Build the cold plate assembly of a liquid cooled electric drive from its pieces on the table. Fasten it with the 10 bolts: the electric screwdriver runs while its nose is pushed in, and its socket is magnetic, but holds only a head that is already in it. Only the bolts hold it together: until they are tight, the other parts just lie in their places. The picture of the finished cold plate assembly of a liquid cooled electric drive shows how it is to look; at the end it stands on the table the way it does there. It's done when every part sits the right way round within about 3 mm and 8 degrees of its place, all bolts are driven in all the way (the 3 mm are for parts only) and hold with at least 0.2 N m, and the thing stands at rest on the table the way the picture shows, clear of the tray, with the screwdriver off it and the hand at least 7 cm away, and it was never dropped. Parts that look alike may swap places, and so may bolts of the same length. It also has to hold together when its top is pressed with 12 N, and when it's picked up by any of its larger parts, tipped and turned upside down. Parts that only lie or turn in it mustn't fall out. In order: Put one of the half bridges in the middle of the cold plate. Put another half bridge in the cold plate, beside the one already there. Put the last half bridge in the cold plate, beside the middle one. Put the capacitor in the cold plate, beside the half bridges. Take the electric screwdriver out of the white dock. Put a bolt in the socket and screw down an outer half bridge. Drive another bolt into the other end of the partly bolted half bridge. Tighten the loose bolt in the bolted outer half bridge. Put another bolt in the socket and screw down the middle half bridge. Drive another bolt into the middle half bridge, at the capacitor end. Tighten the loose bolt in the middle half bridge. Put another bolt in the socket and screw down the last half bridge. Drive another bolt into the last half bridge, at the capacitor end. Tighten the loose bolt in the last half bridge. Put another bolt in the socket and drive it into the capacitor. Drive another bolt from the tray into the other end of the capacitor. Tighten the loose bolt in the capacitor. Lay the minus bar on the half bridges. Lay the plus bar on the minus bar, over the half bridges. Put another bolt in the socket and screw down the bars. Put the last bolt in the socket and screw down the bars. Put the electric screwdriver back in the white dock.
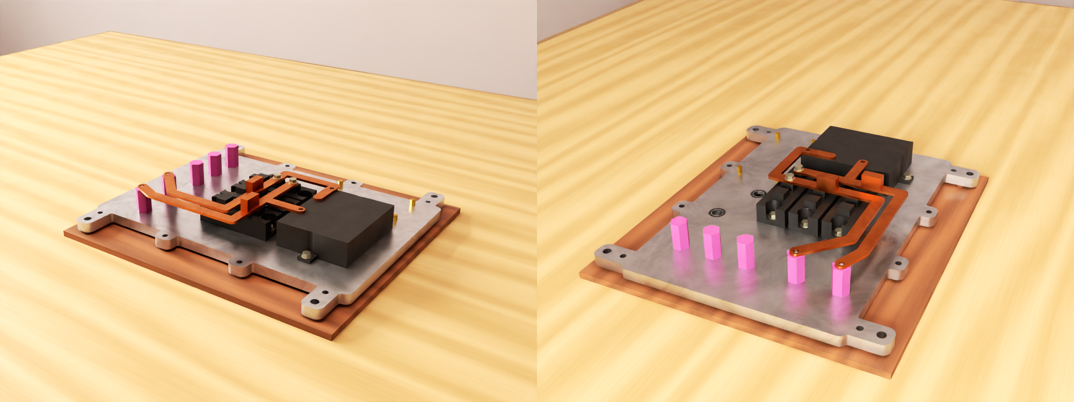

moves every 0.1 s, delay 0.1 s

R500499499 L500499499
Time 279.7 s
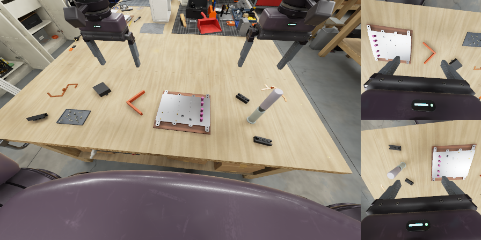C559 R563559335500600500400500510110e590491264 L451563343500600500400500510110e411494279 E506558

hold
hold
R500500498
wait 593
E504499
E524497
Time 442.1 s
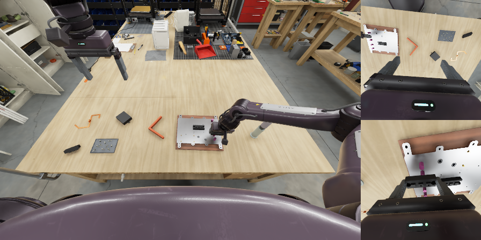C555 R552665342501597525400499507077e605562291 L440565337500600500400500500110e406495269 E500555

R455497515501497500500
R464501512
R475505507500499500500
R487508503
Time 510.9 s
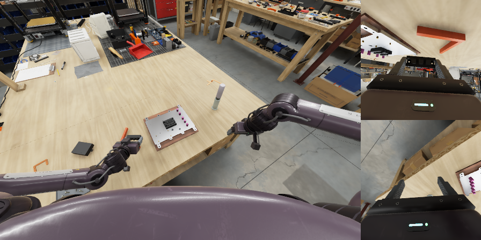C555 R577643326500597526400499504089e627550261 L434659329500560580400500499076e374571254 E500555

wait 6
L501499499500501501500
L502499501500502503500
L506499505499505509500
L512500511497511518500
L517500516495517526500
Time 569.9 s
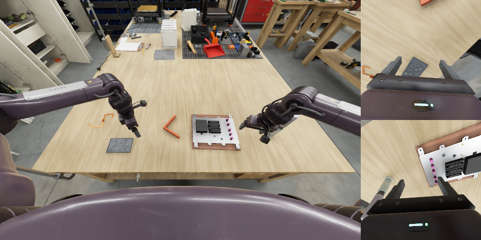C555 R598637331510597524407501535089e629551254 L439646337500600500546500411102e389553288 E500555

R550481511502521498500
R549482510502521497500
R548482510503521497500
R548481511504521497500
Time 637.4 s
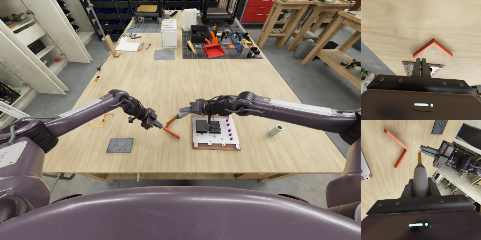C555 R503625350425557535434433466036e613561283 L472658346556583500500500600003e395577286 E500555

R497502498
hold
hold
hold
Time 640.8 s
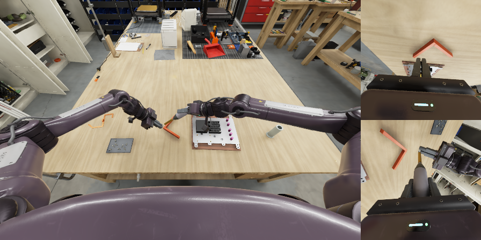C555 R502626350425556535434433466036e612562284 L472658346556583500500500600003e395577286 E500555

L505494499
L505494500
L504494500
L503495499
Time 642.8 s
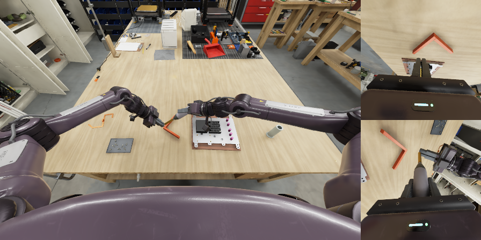C555 R502626350425556535434433466036e613562284 L475654347555583500500500600003e396577287 E500555

L503496500
L505496500
L506495500
L506494500
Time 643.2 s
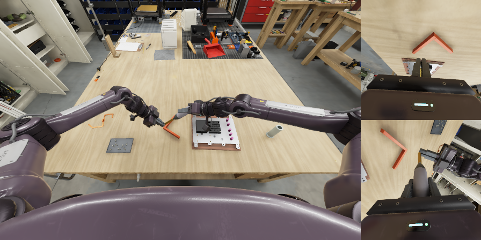C555 R502626350425556535434433466036e613562283 L476654347555584500500501600003e396576288 E500555

hold
L505495499
hold
hold
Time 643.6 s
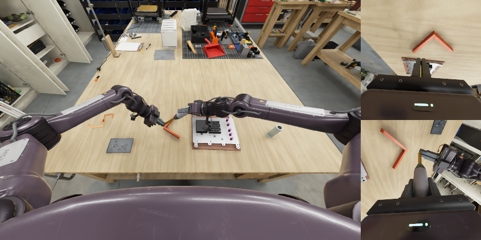C555 R502626350425556535434433466036e613562283 L477653347555584500500501600003e397576288 E500555

L501497499
L500499499
L499500499
L499500499
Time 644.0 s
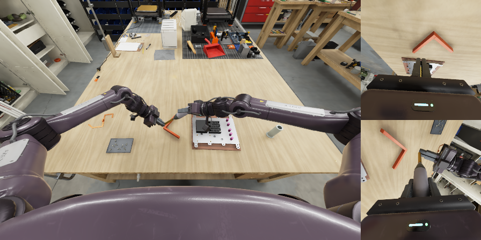C555 R502626350425556535434433466036e613562284 L476654347555583500500500600003e396576288 E500555

hold
hold
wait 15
L500500499500500500514
L500500499500500500512
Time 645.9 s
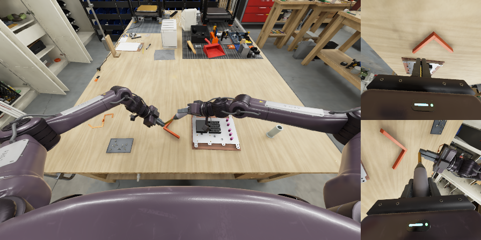C555 R502626350425556535434433466036e613562284 L476654347555583500500500600003e397577288 E500555

L500499499
hold
hold
hold
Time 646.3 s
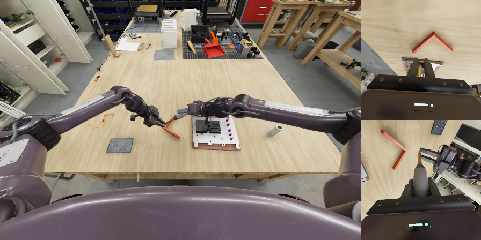C555 R502626350425556535434433466036e612562284 L476654347555583500500500600015e397577288 E500555

hold
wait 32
R501498498 L499498499
R503497498 L495495498500499500494
R506495499500501499500 L490490497
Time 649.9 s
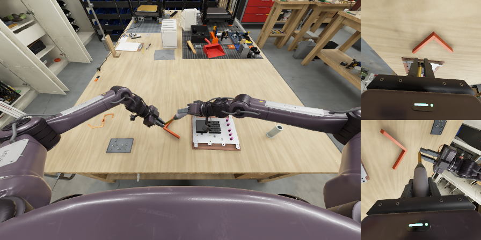C555 R502626350425556535434433466036e613562283 L475653347555583500499501600015e396576287 E500555

R514495499499502495500 L482490495498496503500
R526495500498504489500e505483498 L471493493494491506504
R538496500497507483500 L461501488491484509500e486494489
R546496500497509478500 L451511482489478512500
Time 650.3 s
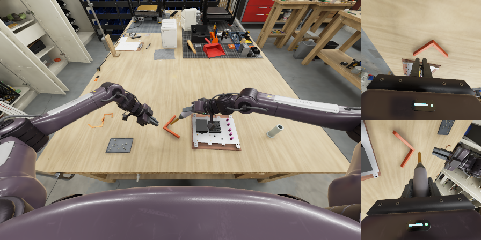C555 R513623350438569537422444473036e615554281 L463650344548588501484508598008e390572283 E500555

R551497501496511476500 L446516480489475514500
R554498501495512474500 L447519479489474514500
R554498503496511474500 L448518481490474514500
R550499502496510476500 L448519481492474515500
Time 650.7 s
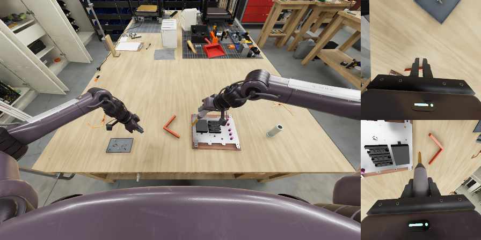C555 R537623351475588540403477490036e614546283 L439658336528596501445515582009e383571275 E500555

R540503500497509480500e486488514 L448519480494474515500
R528509499498506486500 L447519479496473515500
R517512499499503492500 L453518482497475513500
R508512499 L465517487498481510500
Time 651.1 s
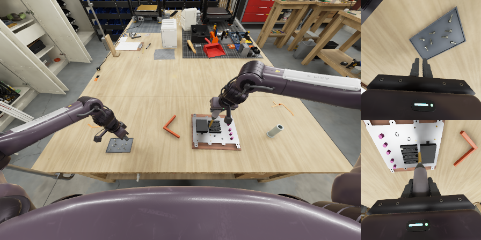C555 R550627351499593538400499499036e611543287 L416666328506600500415505552009e379570267 E500555

R502508499500501499500 L478515492499488507500e501501501
R501504499 L491512496500494503500
R501501499 L497508499
L500505498
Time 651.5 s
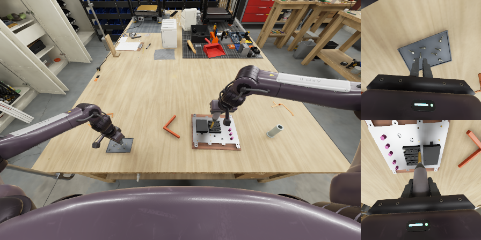C555 R550630352500593537400500500036e610544287 L410673326500600500409500542009e379571267 E500555

hold
hold
L501499499
hold
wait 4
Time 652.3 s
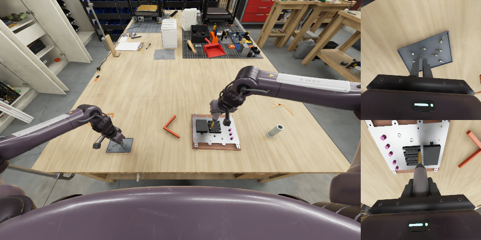C555 R550630352500593537400500500036e610544288 L410673326500600500409500542009e379571267 E500555

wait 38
R501500498 L500500498500499501500
R501502498 L500502497500498501500
R501505497 L500505495500496500500
R501508497 L499506493500494500500
R500508497 L498507493500495500500
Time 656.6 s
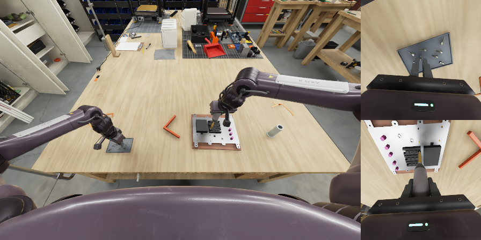C555 R550632351500593537400500500036e610546287 L410675325500600500407500538009e379572266 E500555

R500506498 L498507495501496500500
R500503499 L499507496
R500501499 L500506498500499500500
R500500499 L501504499
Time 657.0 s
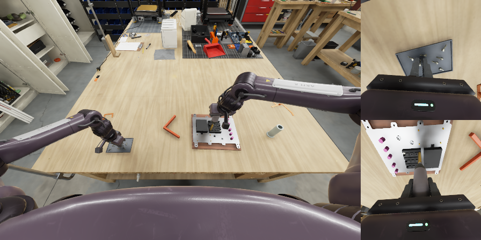C555 R550635351500593537400500500036e610547288 L409678323499600500406499533009e379573266 E500555

R500500499 L500502499500500500491
L500501499
R501499499
R500499499
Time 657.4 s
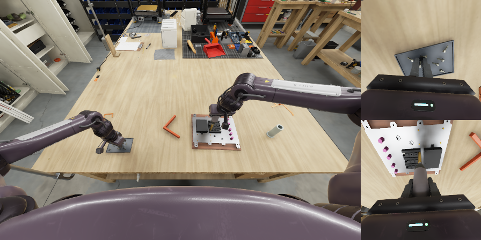C555 R550636351500593537400500500036e610547288 L409679323500600500405500533009e379573266 E500555

R499499499
R498499498
R499498497
R501498497
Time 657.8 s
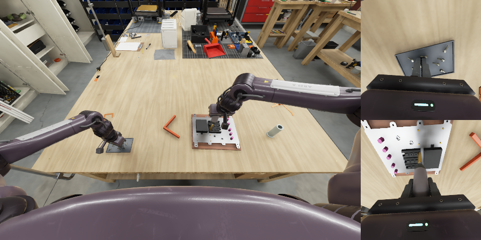C555 R550636351500593538400500500036e609547288 L409679323500600500406500533003e379573266 E500555

R503498497
R503498498
R503498500499500500500
hold
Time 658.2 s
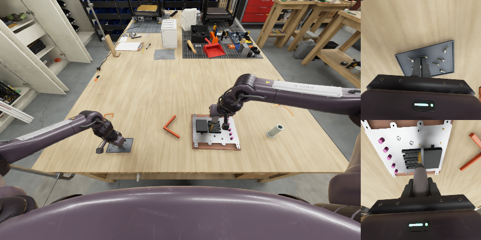C555 R550636351499593538400499500036e610547288 L409679323500600500406500533003e379573266 E500555

R500499501
R499499501
R498499500
R498500499
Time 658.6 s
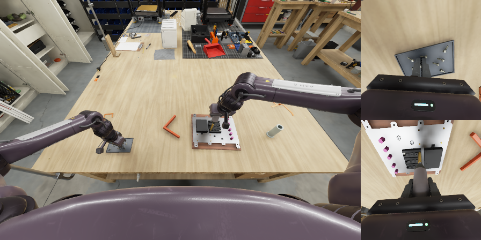C555 R550636352500593537400500500036e610547288 L409679323500600500406500533003e379573266 E500555

R499501497
R500502497
R501501498e498498502
R501501499
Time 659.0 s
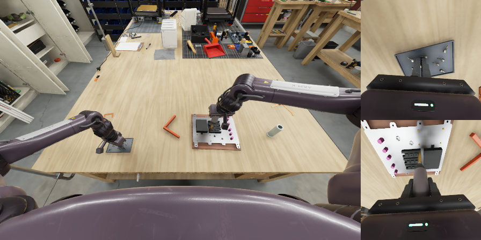C555 R550637351500593537400499500036e610547288 L409679323500600500406500533003e379574266 E500555

R500502499
hold
hold
hold
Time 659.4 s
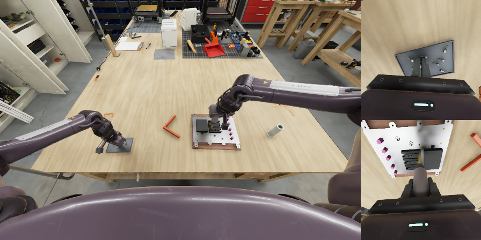C555 R550638351500593537400499500036e609547289 L409679323500600500406500533003e379573266 E500555

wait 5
L500499499
R500500498 L500497499
L500491499
R500501498 L502485499
R501501498 L505481500500502499500
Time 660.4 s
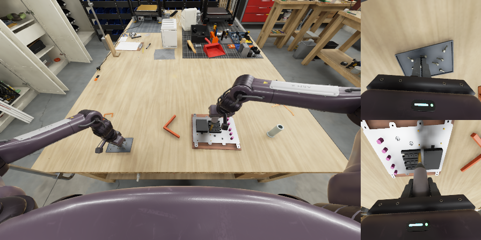C555 R550638351500593538400500500036e610547289 L409676323499600500405500533003e378572265 E500555

L508480502500504498500
R501502498 L512484504500507497500
L516489505500509496500
R500503499 L518493506501510495500
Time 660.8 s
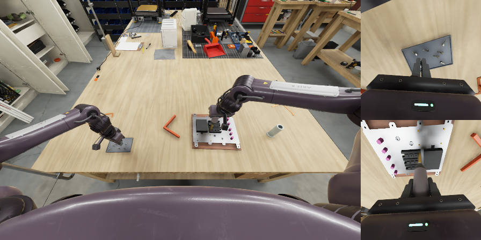C555 R550638351500593538400500500036e610547289 L413669325503600500409503540003e378570266 E500555

L519495507501511495500e505499509
R500503499 L520496507501511495500
L520496507501511494500
R501503498 L520496506502511494500
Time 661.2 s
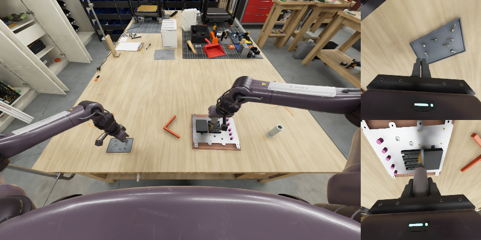C555 R550639352500593537400500500036e609548289 L421668328511599500417509555003e380571269 E500555

L520495507502510495500
L520495507502511495500
R501503498 L521496507502511494500
L520496507503511494500
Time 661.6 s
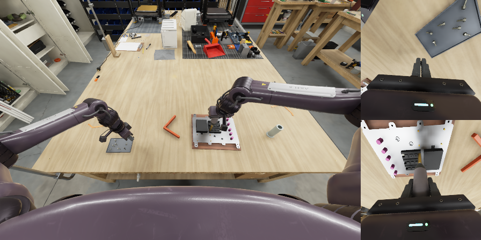C555 R550639351500593538400500500036e609548289 L430667331520598500429514569003e382573272 E500555

L520496506503511495500
R500503499 L520496506503510495500
L519495506503510495500
R501503499 L519495507503511495500
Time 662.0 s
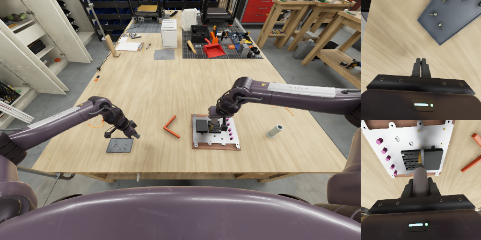C555 R550640351500593538400500500036e609548289 L439665334528596500442517580003e384574275 E500555

L519495507504510495500
R501503498 L520496507504510494500
L520496507504511494500
R501504499 L520496507505511495500
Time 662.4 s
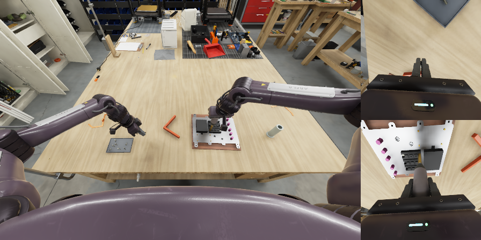C555 R550640351500593538400500500036e609548289 L448663338536593500458516589003e387575278 E500555

L519496507505510495500
L519495506504510495500
L519495506505510495500
R501503498 L518496507505509495500
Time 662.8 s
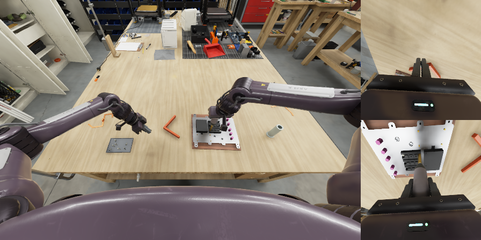C555 R550640352500593537400500500036e609548289 L456662341543590500475512596003e390576281 E500555

L519496507505509495500
L519496506505509494500e508499510
L518496505506509495500
L518494506506509495500
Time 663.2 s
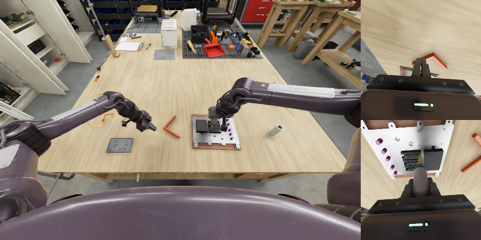C555 R550640351500593538400499500036e609548289 L464660344551586500489506599003e393576284 E500555

L518493505505508496500
L514493503503505497500
R501503498 L510494501
L506496500501501499500
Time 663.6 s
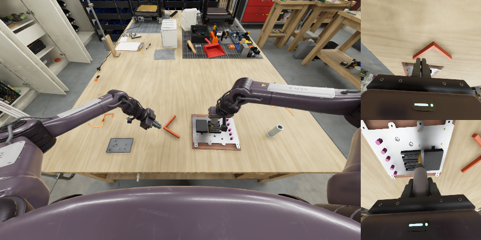C555 R550640351500593538400499500036e609548289 L471658346555583500499500600003e395577286 E500555

L503497499
R501503499 L501498499500500500500
hold
hold
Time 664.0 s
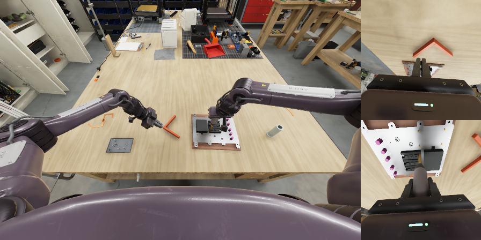C555 R550641351500593537400499500036e609549289 L473657347556583500500500600003e395577287 E500555

hold
hold
hold
hold
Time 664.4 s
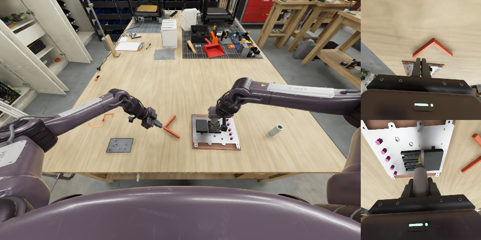C555 R550641351500593537400499500036e609548289 L473657347556583500500500600003e395576287 E500555

hold
hold
hold
hold
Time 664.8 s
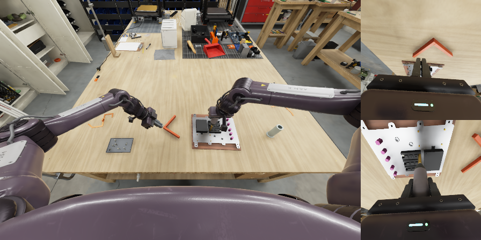C555 R550641351500593537400499500036e609548289 L473657347556583500500500600003e395576287 E500555

hold
hold
hold
hold
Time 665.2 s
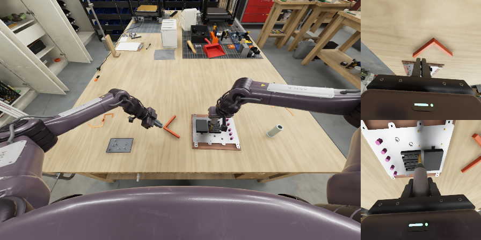C555 R550641351500593537400499500036e609548289 L473657347556583500500500600003e395576287 E500555

hold
hold
hold
hold
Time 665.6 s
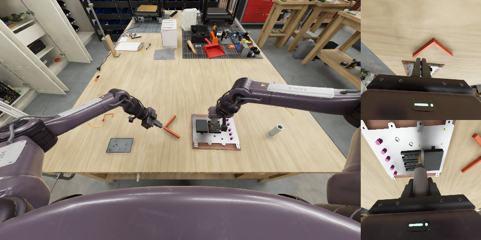C555 R550641351500593537400499500036e609548289 L473657347556583500500500600003e395576287 E500555

hold
hold
hold
hold
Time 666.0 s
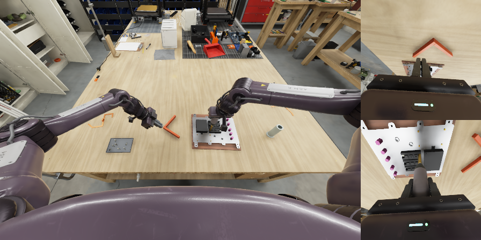C555 R550641351500593537400499500036e609548289 L473657347556583500500500600003e395576287 E500555

hold
hold
hold
hold
